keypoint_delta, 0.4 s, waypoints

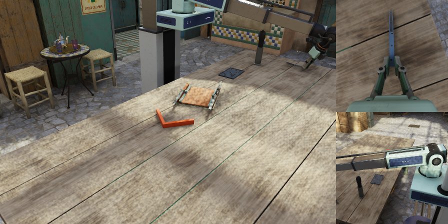R 819 576 1561, -21 89 40, 89 0 46, 12. Base. Camera 610, 0 50 87, 100 0 0

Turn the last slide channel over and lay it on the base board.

R466413563563525393555525389
